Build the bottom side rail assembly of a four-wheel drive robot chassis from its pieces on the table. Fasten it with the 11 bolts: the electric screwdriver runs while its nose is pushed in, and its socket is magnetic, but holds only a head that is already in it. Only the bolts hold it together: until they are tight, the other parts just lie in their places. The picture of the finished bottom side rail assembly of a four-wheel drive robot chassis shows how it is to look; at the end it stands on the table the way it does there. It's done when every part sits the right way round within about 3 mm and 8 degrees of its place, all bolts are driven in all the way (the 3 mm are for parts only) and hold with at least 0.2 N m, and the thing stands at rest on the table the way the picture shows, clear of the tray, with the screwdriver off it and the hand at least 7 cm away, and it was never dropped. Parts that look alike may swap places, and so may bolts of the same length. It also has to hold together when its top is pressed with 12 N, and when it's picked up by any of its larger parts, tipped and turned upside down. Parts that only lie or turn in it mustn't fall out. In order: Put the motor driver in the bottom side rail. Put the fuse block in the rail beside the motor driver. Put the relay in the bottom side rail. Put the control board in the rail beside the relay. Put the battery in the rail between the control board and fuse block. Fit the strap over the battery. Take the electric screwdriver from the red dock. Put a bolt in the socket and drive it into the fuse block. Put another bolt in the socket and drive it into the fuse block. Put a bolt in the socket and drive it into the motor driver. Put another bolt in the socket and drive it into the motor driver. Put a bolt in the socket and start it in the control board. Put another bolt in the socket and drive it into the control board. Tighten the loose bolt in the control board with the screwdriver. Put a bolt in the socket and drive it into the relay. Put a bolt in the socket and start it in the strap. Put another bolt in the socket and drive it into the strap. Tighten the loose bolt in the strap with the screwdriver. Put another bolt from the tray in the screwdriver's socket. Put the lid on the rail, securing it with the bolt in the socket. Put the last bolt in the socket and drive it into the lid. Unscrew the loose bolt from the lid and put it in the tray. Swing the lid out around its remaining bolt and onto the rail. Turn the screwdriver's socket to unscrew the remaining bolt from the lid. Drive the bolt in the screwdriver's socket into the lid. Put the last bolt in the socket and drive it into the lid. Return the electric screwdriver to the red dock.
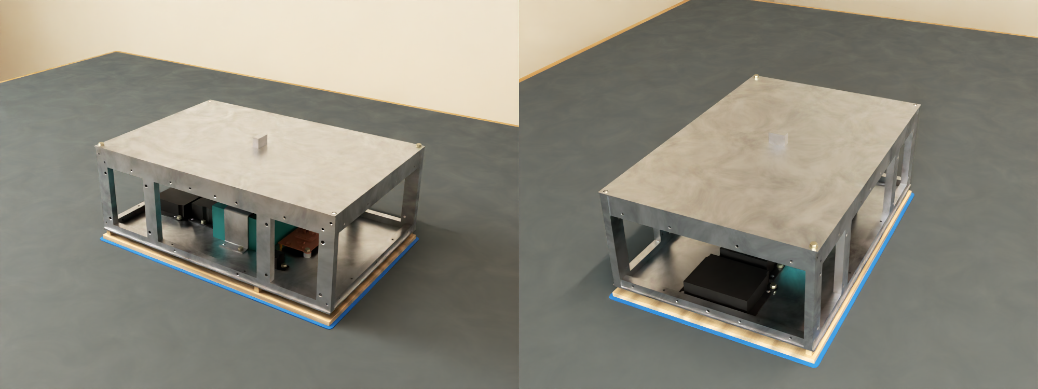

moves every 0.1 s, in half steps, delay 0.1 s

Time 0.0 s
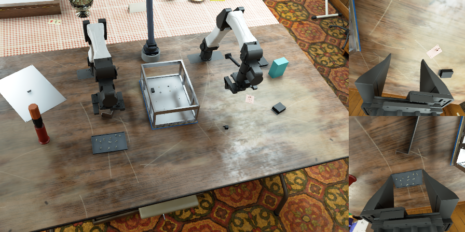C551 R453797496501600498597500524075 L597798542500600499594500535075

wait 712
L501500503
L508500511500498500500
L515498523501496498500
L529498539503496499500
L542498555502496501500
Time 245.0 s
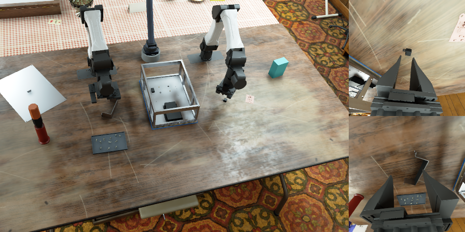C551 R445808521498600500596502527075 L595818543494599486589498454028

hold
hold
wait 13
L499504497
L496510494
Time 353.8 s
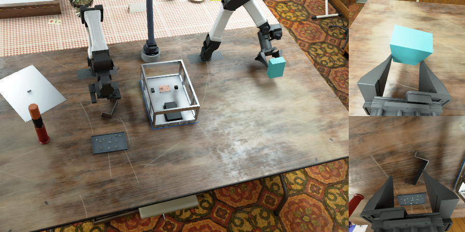C551 R445808521498600500596502528075 L654801586522554418402513483070

L447436440483536471500
L448438443483536471500
L447440444483536471500
L445440445483536471500
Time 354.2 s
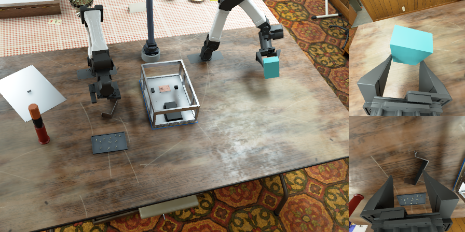C551 R445808521498600500596502528075 L646793577513548413404528501070

L442440446483536471500
L441440448480536472500
L440440450480536472500
L440442454480534474500
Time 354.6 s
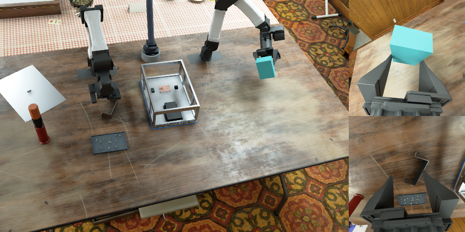C551 R445808521498600500596502528075 L635785567501542409415548521070

L438444460481534475500
L438446462481534475500
L439448465480536474500
L439448465480536474500
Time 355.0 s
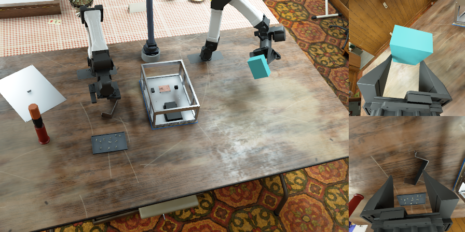C551 R445808521498600500596502528075 L625778560490537408431564533070

L437448466479534476500
L436450468480534477500
L435452469480534477500
L434454471480536477500
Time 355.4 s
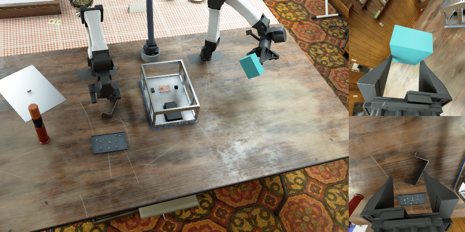C551 R445808521498600500596502528075 L615773554478533408451578540070

L435456474480536478500
L436458477480536478500
L433458477480534478500
L431460477479534480500
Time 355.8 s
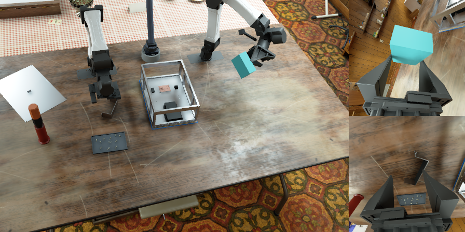C551 R445808521498600500596502528075 L604768549466531411475588540070

L430460478480536481500
L431462481480536478500
L430462483479536480500
L430466483480534481500
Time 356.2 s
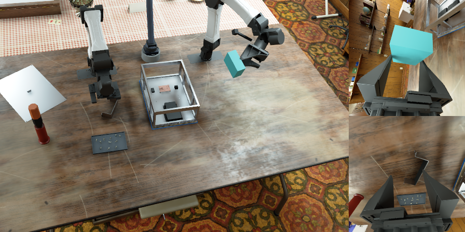C551 R445808521498600500596502528075 L593764545453529417499594534070

L431468485480534481500
L432472488480534481500
L431474490480534481500
L428478493480534481500
